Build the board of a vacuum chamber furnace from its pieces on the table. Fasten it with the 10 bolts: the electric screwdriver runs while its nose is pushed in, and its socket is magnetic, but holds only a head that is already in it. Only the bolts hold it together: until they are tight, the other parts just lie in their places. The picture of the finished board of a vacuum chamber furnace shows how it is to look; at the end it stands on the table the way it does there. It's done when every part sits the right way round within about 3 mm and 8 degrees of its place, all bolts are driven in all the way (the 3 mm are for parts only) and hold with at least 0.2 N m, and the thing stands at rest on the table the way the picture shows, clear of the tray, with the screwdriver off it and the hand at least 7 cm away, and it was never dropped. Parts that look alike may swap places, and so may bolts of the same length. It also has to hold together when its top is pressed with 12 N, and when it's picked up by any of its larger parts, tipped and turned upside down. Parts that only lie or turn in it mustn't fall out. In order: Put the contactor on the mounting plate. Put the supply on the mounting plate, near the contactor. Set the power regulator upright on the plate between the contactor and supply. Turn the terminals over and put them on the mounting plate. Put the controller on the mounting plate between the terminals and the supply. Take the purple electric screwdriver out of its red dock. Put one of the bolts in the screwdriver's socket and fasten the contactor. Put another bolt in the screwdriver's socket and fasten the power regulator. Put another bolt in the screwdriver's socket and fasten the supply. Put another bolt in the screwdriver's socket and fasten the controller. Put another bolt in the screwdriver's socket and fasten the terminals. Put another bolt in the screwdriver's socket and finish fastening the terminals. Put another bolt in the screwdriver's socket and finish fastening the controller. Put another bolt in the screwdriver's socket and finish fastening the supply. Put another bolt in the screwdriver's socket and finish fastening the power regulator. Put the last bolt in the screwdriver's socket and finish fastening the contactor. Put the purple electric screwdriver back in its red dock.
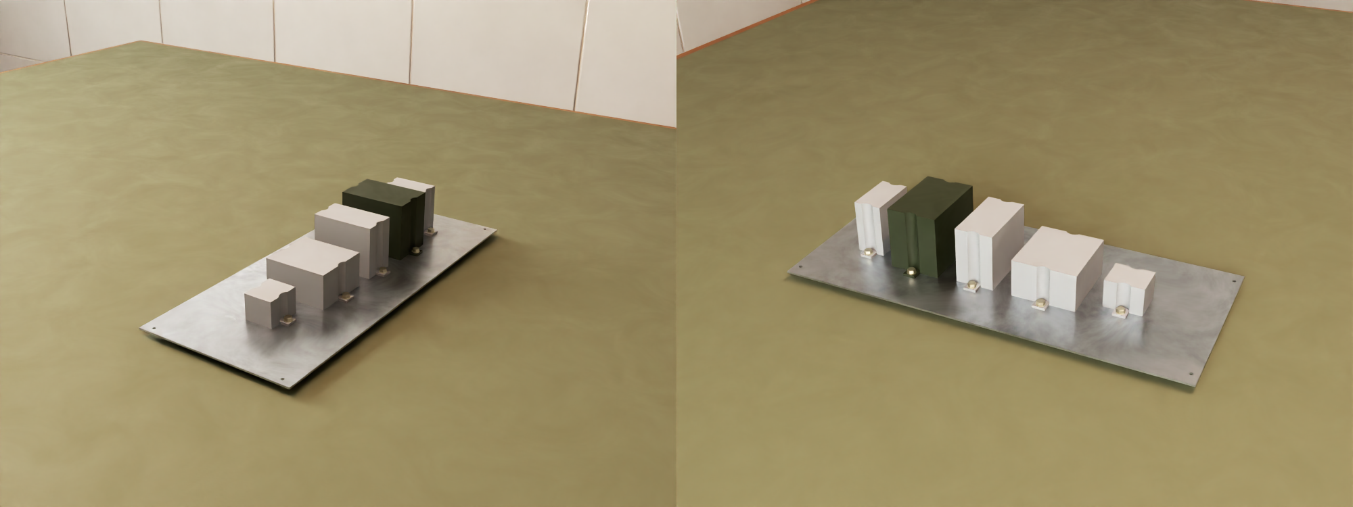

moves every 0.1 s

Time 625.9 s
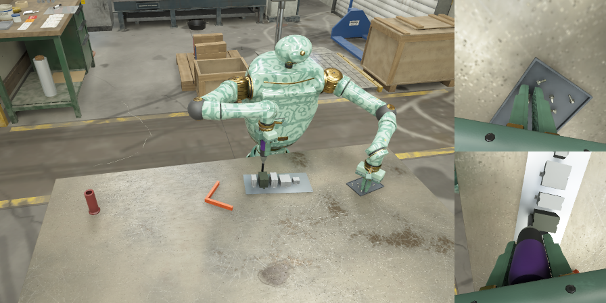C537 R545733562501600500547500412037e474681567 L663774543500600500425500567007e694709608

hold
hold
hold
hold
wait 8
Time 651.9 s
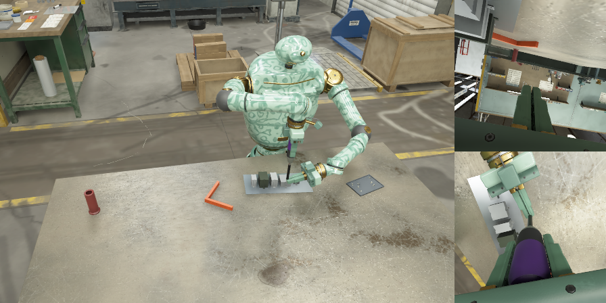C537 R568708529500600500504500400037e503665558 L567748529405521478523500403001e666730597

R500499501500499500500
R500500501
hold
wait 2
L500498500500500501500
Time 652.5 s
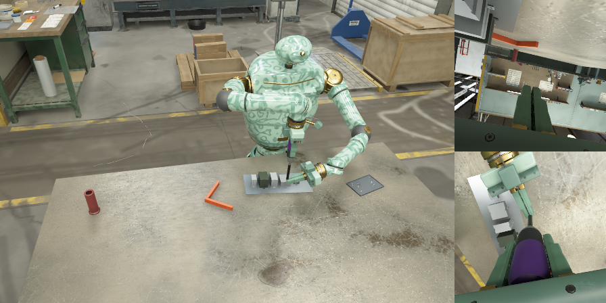C537 R568708529500600500505500400037e503665558 L567748529405522478523500403001e666730597

hold
hold
hold
hold
hold
hold
L500498501
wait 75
L500499501500500500514
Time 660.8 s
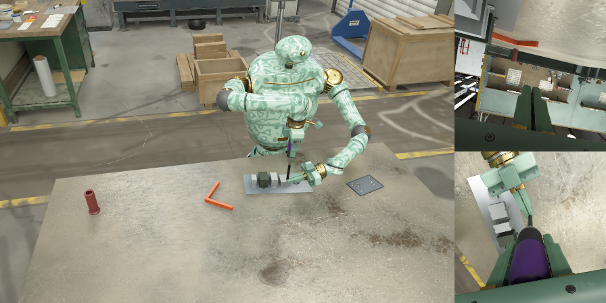C537 R568708529500600500505500400037e503665558 L567748529405521478523501403001e666730597

L500499501500500500507
hold
hold
hold
R499495502 L504499501
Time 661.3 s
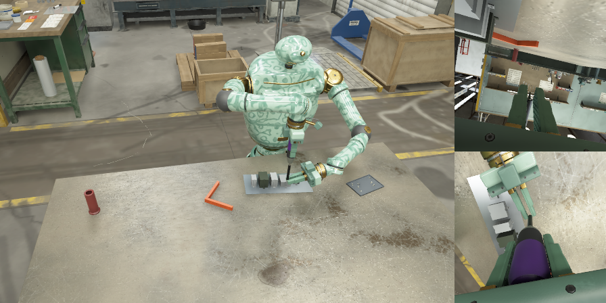C537 R568709529500600500505500400037e503665558 L567748529405521478522501403010e666730596

R498492504500499500500 L511499503499500500500
R494492512500496500500 L521499506498500496500e519491506
R492496522500492501500 L530500510497502492500
R490505534500488500500 L539504512496503485500
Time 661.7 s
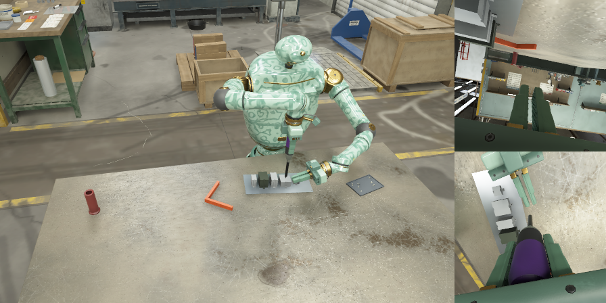C537 R567707532501600500509500400037e500664559 L573747530406524478522498403007e673727599

R487512542501485500500 L545510513494505478500
R485515545501484500500e476514503 L550510514493506474500
R485516546501484500500 L554510515493507472500
R486518545501485500500 L557512515494509472500e526463509
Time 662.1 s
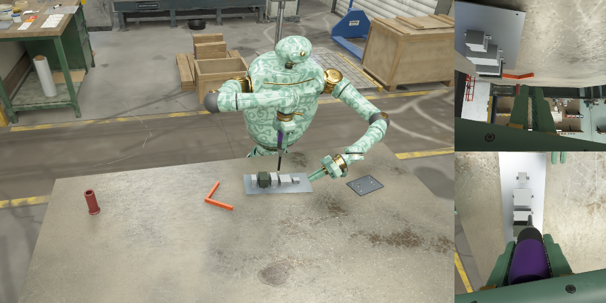C537 R560714551501600500533499405037e490669561 L596752536418554481511482402007e687713602

R488520540500486500500 L559513514495510472500
R492524529500490501500 L558513515496511473500
R496527517501494501500 L558514516497512473500
R498527507 L558512517498513473500
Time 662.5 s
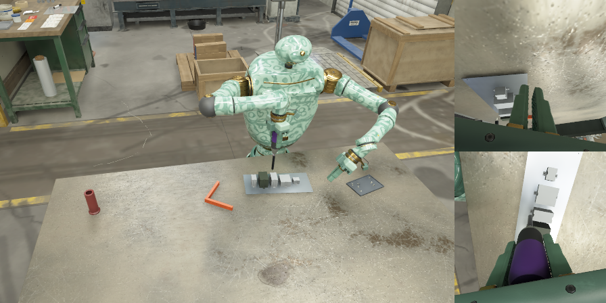C537 R557724564500600500547500411037e486675561 L621757542442580487487475404007e695702607

R498523502 L557509517499513473500
R498515501 L556508517500514472500
R499507500 L556509516501515473500
L556509515503514475500
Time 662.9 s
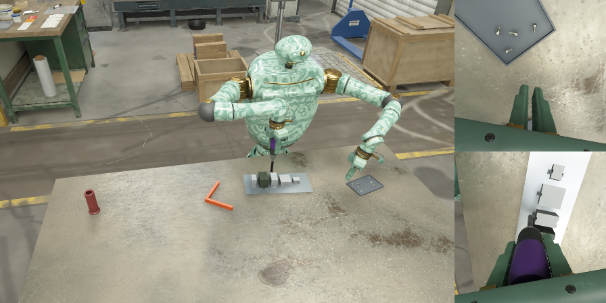C537 R556732564500600500547500412037e485679561 L645761548474596494461483409007e699695610

L553510514503513477500
L539513511503510483500
L524516507502506489500
L512515503501503494500
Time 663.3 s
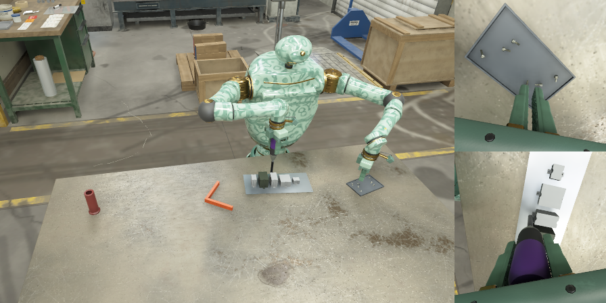C537 R556732564500600500547500412037e485679561 L662767552497600499446498416007e700694612

L504511501
L500505501
hold
hold
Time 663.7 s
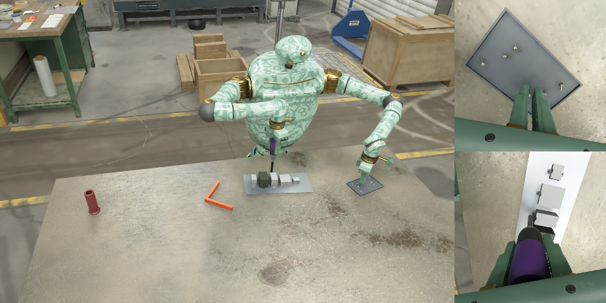C537 R556732564500600500547500412037e485679561 L663770553499600499445499416007e700695612

R500499501
hold
hold
hold
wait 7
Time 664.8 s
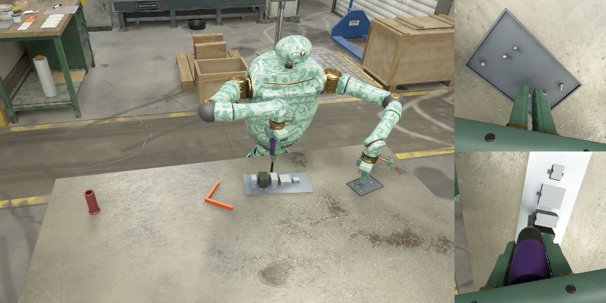C537 R556732564500600500547500412037e485679561 L663770553499600499445499416007e700695612

hold
hold
hold
hold
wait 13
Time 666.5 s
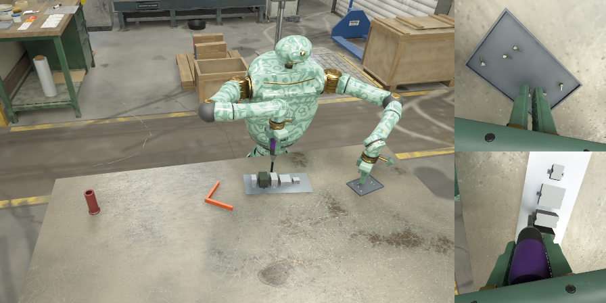C537 R556732564500600500547500412037e485679561 L663770553499600499445499416007e700695612

hold
hold
hold
hold
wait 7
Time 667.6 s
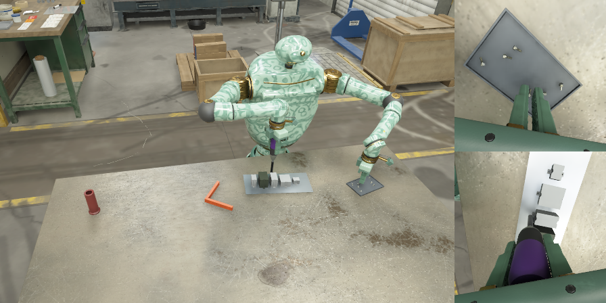C537 R556732564500600500547500412037e485679561 L663770553499600499445499416007e700695612

hold
hold
hold
hold
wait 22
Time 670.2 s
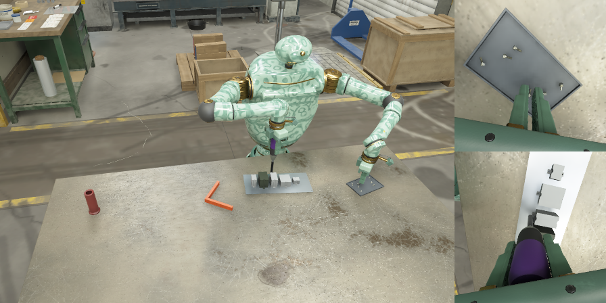C537 R556732564500600500547500412037e485679561 L663770553499600499445499416007e700695612

hold
hold
hold
hold
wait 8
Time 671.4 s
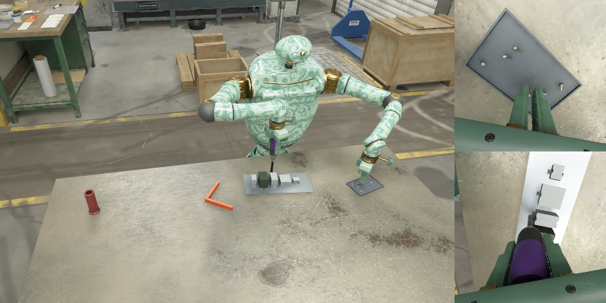C537 R556732564500600500547500412037e485679561 L663770553499600499445499416007e700695612

hold
hold
hold
hold
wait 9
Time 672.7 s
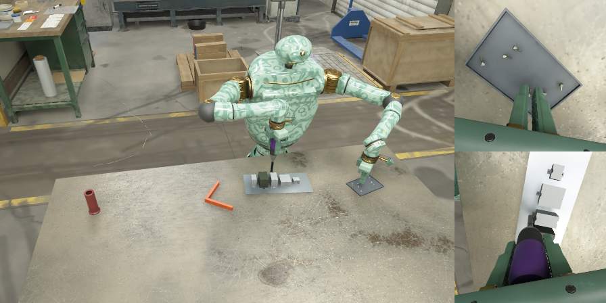C537 R556732564500600500547500412037e485679561 L663770553499600499445499416007e700695612

hold
hold
hold
hold
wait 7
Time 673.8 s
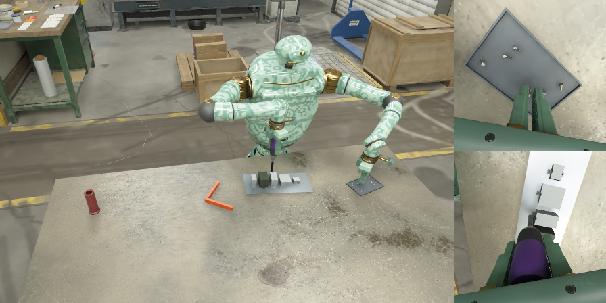C537 R556732564500600500547500412037e485679561 L663770553499600499445499416007e700695612

hold
hold
hold
hold
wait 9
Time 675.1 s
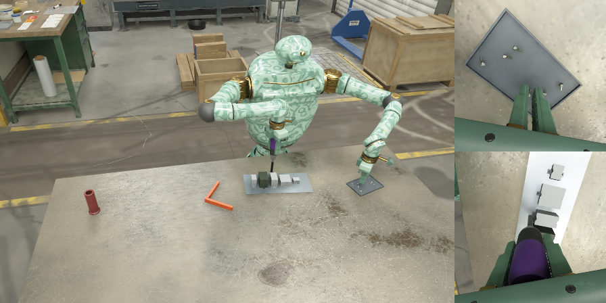C537 R556732564500600500547500412037e485679561 L663770553499600499445499416007e700695612

hold
hold
hold
hold
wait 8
